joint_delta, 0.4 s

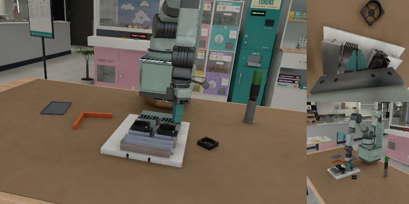R joints -24 45 -7 122 22 14 63, 376 94 81, 0 0 -100, 91 42 0, 6. Camera 1210 152 428, -93 -17 -33, -20 98 7

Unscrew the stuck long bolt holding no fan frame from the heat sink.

R503500503500491499486515
